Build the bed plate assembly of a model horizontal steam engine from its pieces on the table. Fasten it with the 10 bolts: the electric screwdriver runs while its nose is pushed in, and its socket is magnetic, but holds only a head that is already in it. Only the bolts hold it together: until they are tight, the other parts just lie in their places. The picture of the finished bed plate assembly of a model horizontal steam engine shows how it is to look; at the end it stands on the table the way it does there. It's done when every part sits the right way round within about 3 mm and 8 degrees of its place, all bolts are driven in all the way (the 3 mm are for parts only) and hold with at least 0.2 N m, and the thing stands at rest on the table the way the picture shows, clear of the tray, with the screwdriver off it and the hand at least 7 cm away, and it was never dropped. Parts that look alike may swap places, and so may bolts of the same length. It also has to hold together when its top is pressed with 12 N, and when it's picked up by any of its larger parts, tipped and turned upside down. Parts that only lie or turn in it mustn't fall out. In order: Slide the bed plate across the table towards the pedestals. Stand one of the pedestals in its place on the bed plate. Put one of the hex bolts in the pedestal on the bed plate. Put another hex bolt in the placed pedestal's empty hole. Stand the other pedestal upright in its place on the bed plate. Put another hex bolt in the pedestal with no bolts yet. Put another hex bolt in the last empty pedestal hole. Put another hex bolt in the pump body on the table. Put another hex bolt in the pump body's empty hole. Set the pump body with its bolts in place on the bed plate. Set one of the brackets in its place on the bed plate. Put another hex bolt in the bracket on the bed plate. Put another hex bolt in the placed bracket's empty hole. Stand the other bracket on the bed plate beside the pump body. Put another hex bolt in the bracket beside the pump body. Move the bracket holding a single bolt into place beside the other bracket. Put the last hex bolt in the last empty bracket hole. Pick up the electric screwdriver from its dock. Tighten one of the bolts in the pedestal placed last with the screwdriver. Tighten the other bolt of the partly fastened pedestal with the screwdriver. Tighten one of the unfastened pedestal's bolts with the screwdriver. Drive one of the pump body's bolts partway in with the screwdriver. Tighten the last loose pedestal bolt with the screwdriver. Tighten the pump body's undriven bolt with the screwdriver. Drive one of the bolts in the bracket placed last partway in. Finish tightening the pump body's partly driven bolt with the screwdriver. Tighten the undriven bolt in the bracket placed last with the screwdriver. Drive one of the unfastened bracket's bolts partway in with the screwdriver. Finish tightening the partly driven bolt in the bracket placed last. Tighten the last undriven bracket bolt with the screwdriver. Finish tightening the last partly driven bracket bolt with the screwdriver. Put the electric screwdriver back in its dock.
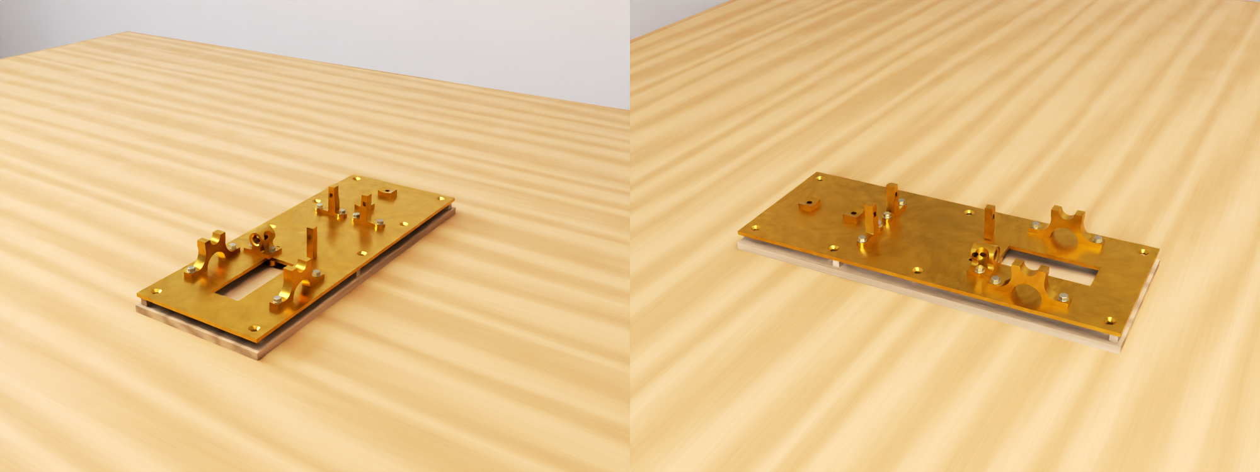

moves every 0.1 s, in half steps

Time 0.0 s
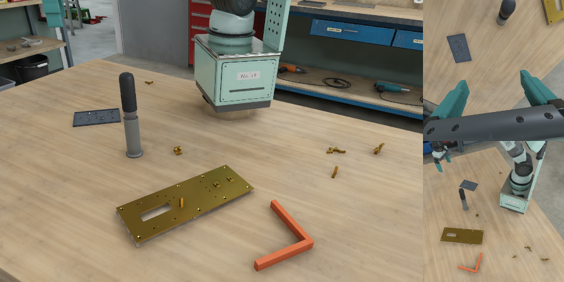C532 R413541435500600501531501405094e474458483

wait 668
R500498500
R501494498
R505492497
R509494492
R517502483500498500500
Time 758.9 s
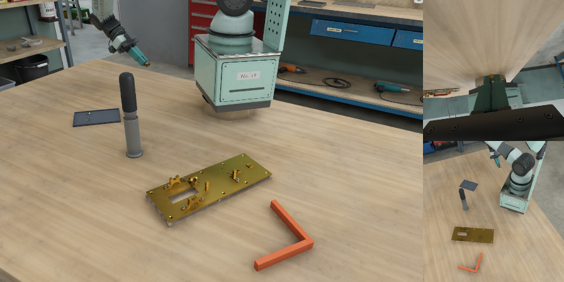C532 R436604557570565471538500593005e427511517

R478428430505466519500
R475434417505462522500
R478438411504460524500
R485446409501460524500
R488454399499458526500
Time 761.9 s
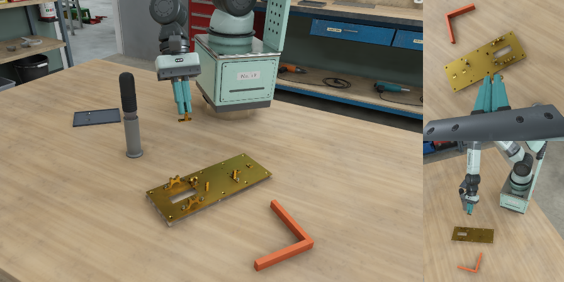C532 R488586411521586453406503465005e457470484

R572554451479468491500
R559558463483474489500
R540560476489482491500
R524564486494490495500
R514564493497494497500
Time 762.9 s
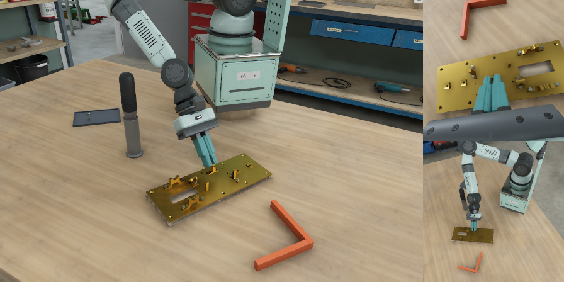C532 R503615402538577449417504444005e436518476

R497524500
R500516500
R500512500
R498508499
R498504499
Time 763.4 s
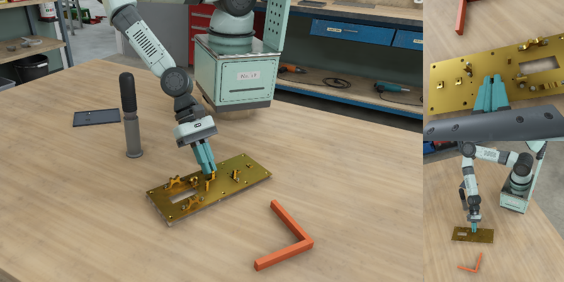C532 R503619402538577449417504444005e435522476

hold
hold
hold
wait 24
R500500500500500500514
R500500500500500500506
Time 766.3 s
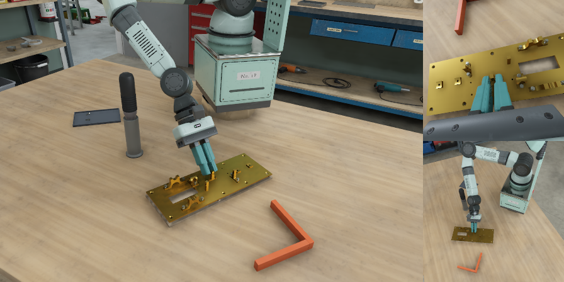C532 R502620402538577449417504444011e435522476

hold
hold
hold
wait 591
R500496500
R500490500
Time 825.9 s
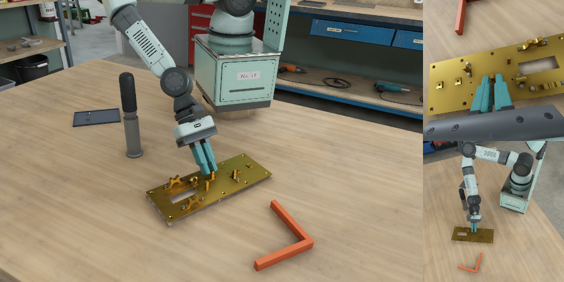C532 R502619402538577449417504444011e435522476

R500480497
R500472497
R500462500
R499452502
R496446502
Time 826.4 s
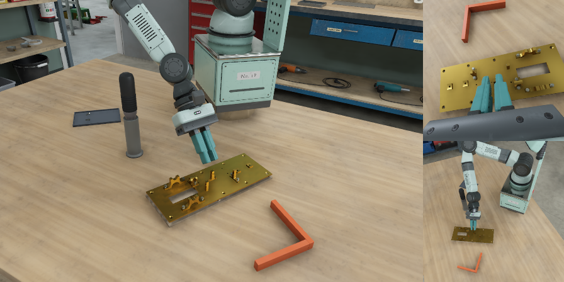C532 R502609401538577449417504444011e436513476

R493440502
R485436506498504499500
R474432509497508500500
R456432515497512500500
R439428517497518497503
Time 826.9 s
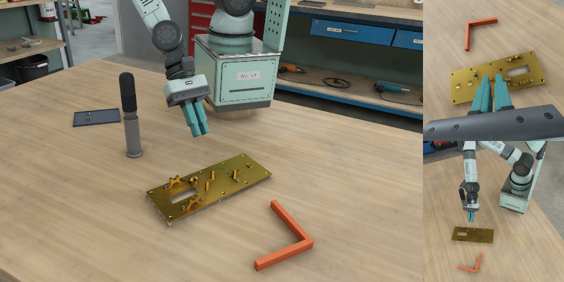C532 R496594404535576445414503449011e440494484

R420426524495522496500
R410426529494524498500
R404426537496528499496
R403426541494528501500
R405432546493528499500
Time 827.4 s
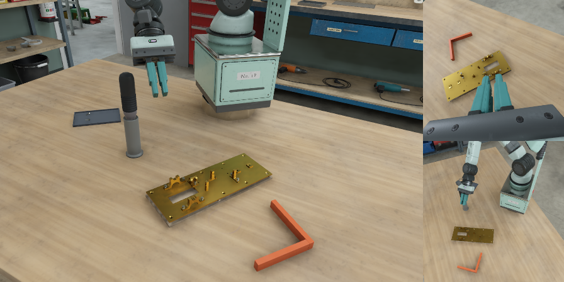C532 R472573412522573435405502470011e445475508

R409438547493528499500
R414444550493528499500
R415452554494528501500
R413464560494528501500
R412478565494528501500
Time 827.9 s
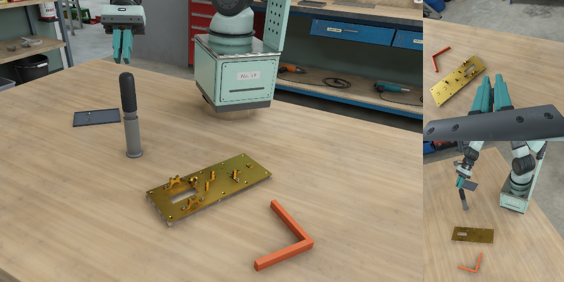C532 R446559429502568427400502498011e455465530

R414498569494528501500
R414518572494528501500
R414534574493528502500
R419544575493530502500
R425556578496530502500
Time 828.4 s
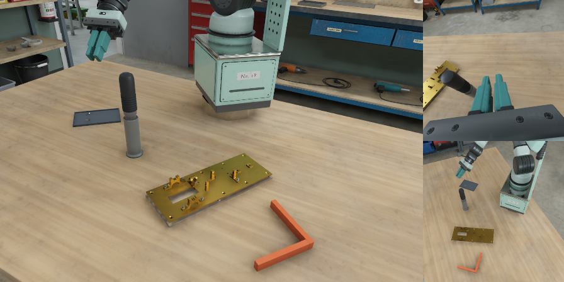C532 R424566448482564425403501525011e452480555

R430562577496528502500
R432568581495528503500
R437570585495528503500
R442570585495528503500
R443574588495528503500
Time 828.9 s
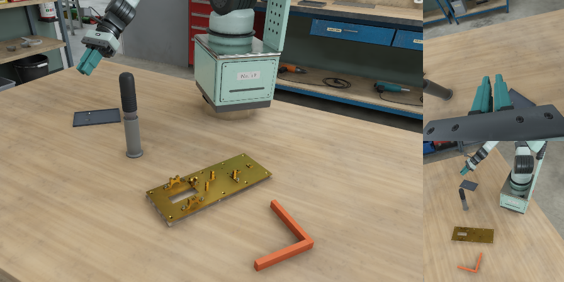C532 R406585471461559429413501549011e453509578

R452574577497524503500
R463572563499520502500
R476570545499514502500
R485568527499510502500
R491562514
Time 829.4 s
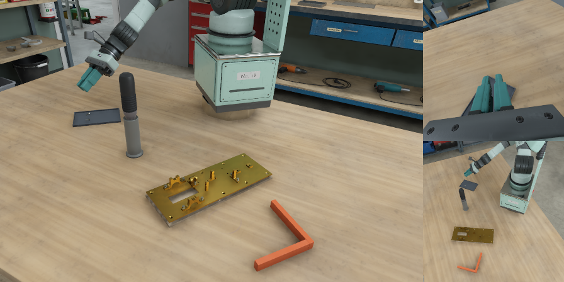C532 R398604483451557435420501561011e460534588

R496558507
R500552503
R500550503
R499544502
R499540502
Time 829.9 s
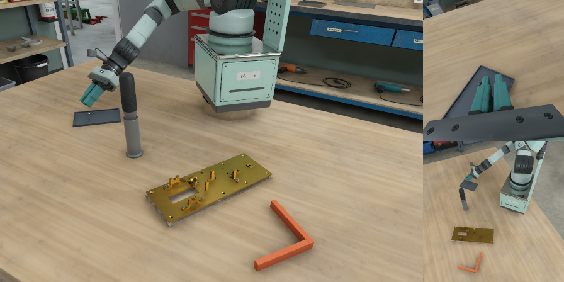C532 R398617484451558435420501561011e462547588

R500526500
hold
hold
hold
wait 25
R499506502
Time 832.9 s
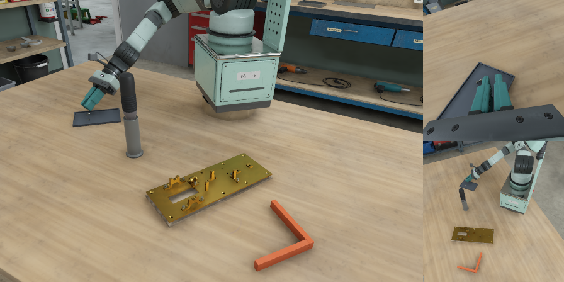C532 R398619484451558435421501561011e462550587

R499514502
R500518500499502502500
R500516500
R500512500
R500508500
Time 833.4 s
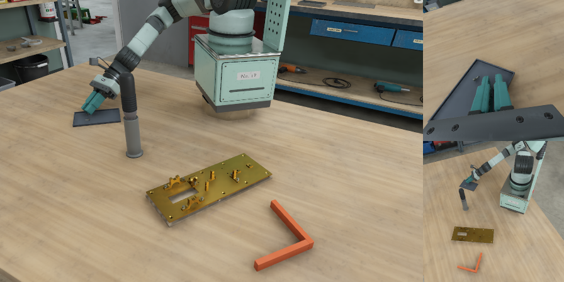C532 R398623484450557435421501561011e463554587

hold
hold
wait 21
R500500500500500500490
hold
hold
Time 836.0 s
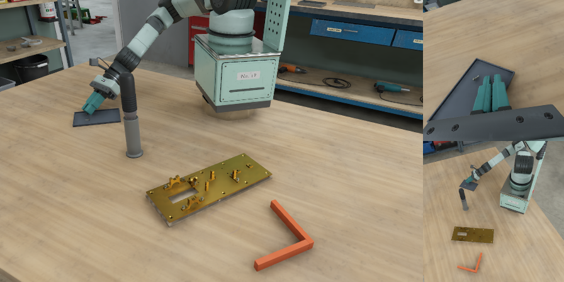C532 R398623484450557435421500561006e463555587

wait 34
R502492501
R501484498501498498500
R501470493503496500500
R500460484504492498500
R499450470507484495500
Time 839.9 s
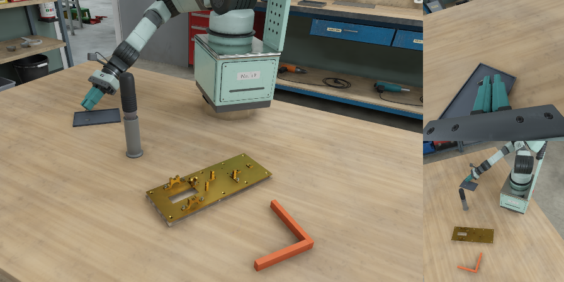C532 R398619483451558435420500560006e460547586

R500446450509474492500
R504450430515464492500
R508452413518456491500
R510460404520452491500
R515468401524450494500
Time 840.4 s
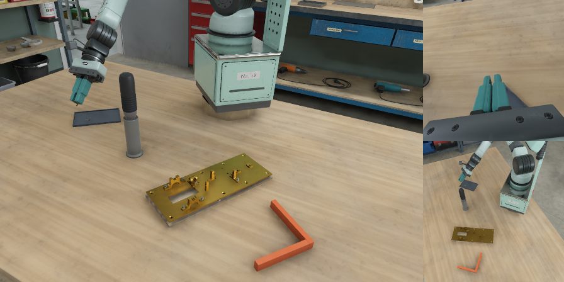C532 R400605463481570432404501528006e438506555

R522478396524448496500
R531486391525446498500
R540492396526446501500
R547494396526444503500
R555500403525446508500
